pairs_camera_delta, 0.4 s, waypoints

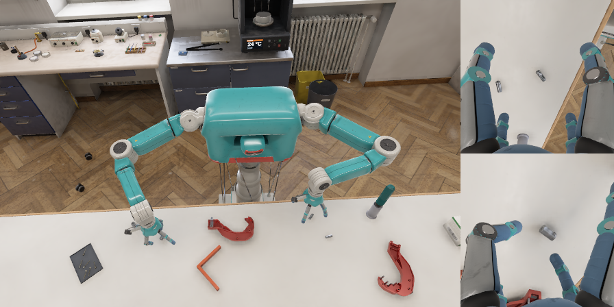R -325 359 1166, 4 66 75, 40 -70 60, 56, tips 0 -35 123, 96 0 108, 0 35 123, -93 0 112. L 349 240 1177, 3 67 75, -86 -36 36, 126, tips 0 73 123, 73 0 123, 0 -73 123, -73 0 123. Base. Camera 1930, -4 -67 -74

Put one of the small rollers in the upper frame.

R: position x=+0 y=+0 z=+0 grip=+1 thumb thumb_x=+0 thumb_y=+0 thumb_z=+0 index index_x=+0 index_y=+0 index_z=+0 middle middle_x=+0 middle_y=+0 middle_z=+0 ring ring_x=-3 ring_y=+0 ring_z=-3 | L: position x=+43 y=+24 z=+59 rotation rx=+0.2 ry=+7.0 rz=+8.3 | base forward=+0 left=+0 turn_left=+0.0
